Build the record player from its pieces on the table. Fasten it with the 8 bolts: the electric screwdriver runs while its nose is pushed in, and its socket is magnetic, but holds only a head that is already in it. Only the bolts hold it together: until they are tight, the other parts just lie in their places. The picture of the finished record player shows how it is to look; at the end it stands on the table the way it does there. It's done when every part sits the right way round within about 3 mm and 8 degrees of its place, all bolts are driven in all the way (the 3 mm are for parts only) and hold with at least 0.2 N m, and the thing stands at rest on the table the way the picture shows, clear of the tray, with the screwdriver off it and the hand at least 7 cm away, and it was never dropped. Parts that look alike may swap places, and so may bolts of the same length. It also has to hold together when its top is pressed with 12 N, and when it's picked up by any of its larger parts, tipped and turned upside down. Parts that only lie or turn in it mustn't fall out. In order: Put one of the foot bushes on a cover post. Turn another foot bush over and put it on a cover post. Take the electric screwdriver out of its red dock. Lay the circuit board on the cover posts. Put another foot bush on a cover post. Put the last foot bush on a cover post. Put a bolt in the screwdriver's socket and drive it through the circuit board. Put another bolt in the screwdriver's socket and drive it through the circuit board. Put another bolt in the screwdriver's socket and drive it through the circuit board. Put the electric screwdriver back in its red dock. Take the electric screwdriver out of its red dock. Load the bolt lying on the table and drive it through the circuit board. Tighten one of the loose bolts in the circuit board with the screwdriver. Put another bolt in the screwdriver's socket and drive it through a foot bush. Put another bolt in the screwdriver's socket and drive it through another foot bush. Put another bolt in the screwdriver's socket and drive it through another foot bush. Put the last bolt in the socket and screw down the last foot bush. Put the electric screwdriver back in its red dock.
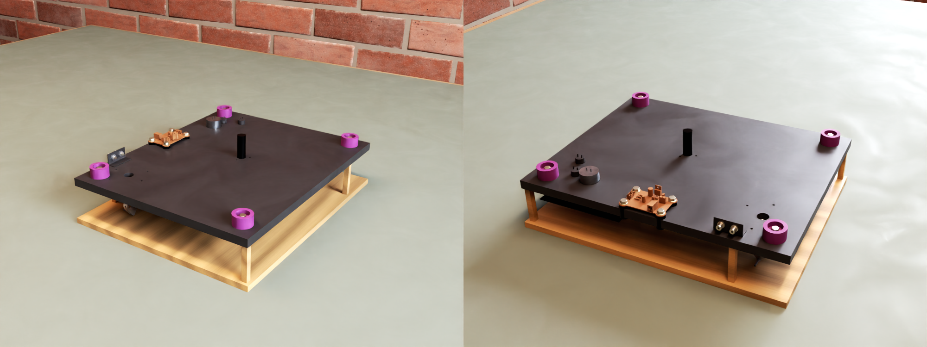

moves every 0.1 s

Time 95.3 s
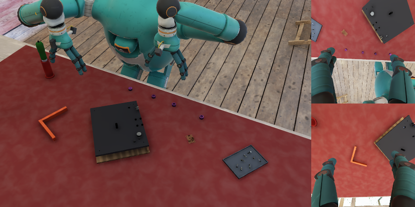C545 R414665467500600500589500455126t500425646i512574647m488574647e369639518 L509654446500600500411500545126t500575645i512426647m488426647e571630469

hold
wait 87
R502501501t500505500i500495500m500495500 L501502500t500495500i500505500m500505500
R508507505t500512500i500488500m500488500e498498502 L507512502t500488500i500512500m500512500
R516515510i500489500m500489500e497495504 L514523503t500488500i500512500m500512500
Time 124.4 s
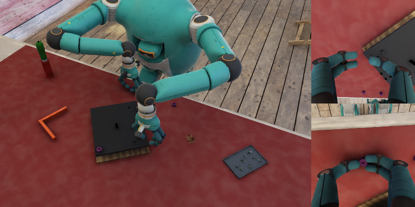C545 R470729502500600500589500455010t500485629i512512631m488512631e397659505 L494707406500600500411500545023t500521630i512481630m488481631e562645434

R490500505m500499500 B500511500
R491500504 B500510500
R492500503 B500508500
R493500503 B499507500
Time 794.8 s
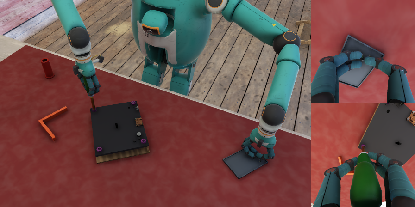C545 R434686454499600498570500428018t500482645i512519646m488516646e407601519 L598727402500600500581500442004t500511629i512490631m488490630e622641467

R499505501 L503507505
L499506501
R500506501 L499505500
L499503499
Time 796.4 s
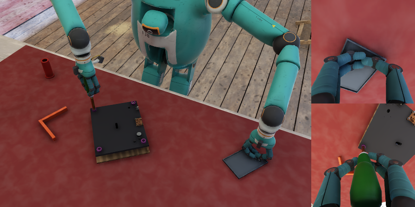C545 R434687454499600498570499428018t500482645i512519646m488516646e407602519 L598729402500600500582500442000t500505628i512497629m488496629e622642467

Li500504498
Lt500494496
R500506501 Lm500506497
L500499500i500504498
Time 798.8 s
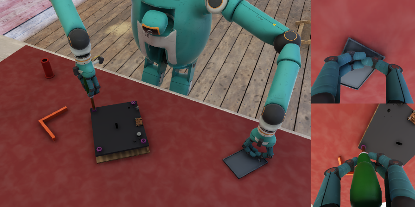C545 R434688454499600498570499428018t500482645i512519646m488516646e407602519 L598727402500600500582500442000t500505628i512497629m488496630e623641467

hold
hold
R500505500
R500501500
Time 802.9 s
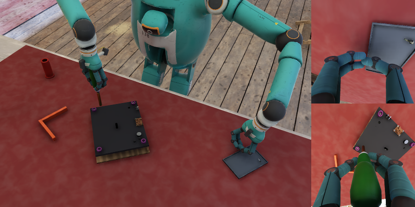C545 R444677452502600498579497438019t500482645i512519646m488516646e410598518 L580723410466594507542522412000t500505628i512497629m488496630e626641471

R549489489499489496500e522497484 L461491516493527524500
R551490489499489496500 L461492517491527525500
R551490489498488496500 L461491517488526526500e501524511
R550490489498488496500 L461491517486524526500i500504498
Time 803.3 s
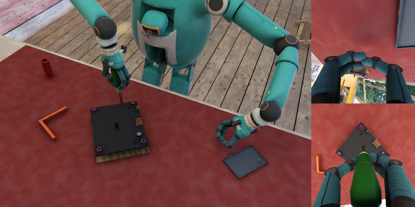C545 R467673446508600497588491454019t500482645i512519646m488516646e421597511 L561718418436576513496514401000t500505628i512497629m488496630e627649475

R549490489498489496500 L461492517484522526500
R549492489498489496500e529503485 L461493517483520526500
R551490488497489496500 L460492517481518527500
R552489488497489496500 L460492518479516527500
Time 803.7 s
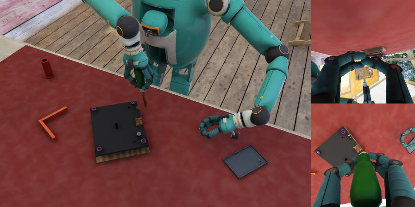C545 R489669441515599495594485470019t500482645i512519646m488516646e434599504 L543714426415550518468479407000t500505628i512498629m488497629e624662479

R550490489497489496500 L460492518478513528500
R547493490497489496500e535505490 L460493518477511528500t500494497
R538500492497491497500 L460493518476509527500
R528507494497494498500 L461493517477506527500m500505498
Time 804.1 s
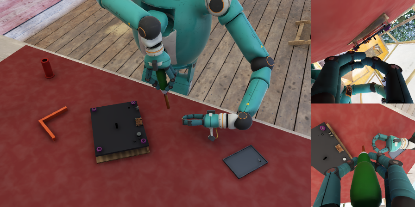C545 R508668437520598494597479485019t500482645i512519646m488516646e449602499 L525710434404518520473437428000t500504628i512497630m488496630e616680486

R514510497499497499500 L467493514480504523500t500496497i500503498m500504498
R504509499 L474494510484502518500
L485496506491500510500t500496497
R499501501499500499500
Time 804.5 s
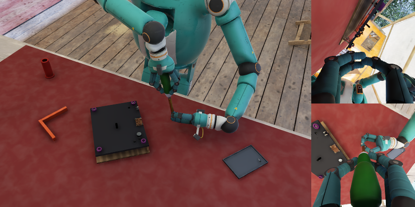C545 R511671436521598494597478486019t500482645i512519646m488516646e452605498 L516707437402500520488419442000t500504629i512497630m488497630e606690490

hold
R500500500500500500500
hold
hold
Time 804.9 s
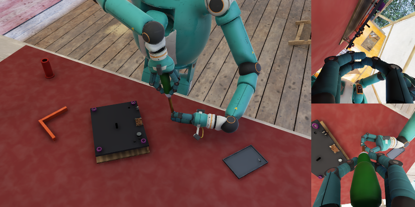C545 R511671437521598494597478486019t500482645i512519646m488516646e452605498 L516707437402500520488420442000t500504629i512497630m488497630e606690491

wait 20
R499501502
R499504505
R498506506
R498507506
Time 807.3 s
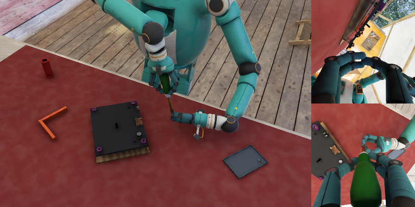C545 R510673438521598494597478486019t500482645i512519646m488516646e450606498 L516707437402500520488420442000t500504629i512497630m488497630e606690491

R499506505
R500504502
R500502500
hold
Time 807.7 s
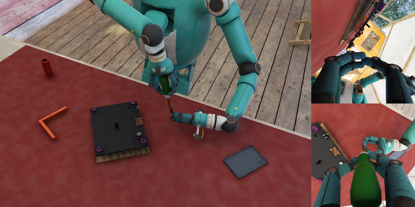C545 R510675439521598494597478486019t500482645i512519646m488516646e449606498 L516707437402500520488420442000t500504629i512497630m488497630e606690491

hold
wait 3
R500500501
hold
R500500500
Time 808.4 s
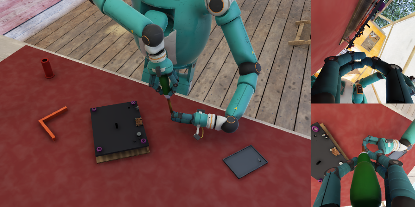C545 R510675439521598494597478486019t500482645i512519646m488516646e448606498 L516707438402500520488420442000t500504629i512497630m488497630e606690491

hold
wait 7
R501500500
R501500499
R502500499
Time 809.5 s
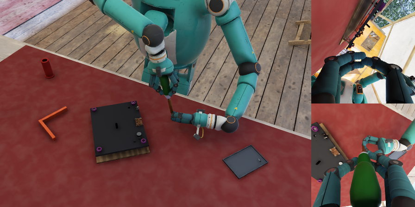C545 R510675439521598494597478486019t500482645i512519646m488516646e449607498 L516707437402500520488420442000t500504629i512497630m488497630e606690491

R503499499500500501500
R506498499501500505500
R509498498503501508500
R511498496504505510500
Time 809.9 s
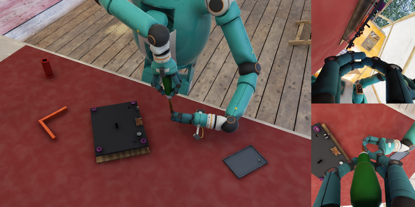C545 R513675439515599496598485485019t500482645i512519646m488516646e456607497 L516707437402500520488420442000t500504629i512497630m488497630e606690491

R511498496504511510500
R509498498503523508500e536499502
R506499500503536506500
R503499500502544504500
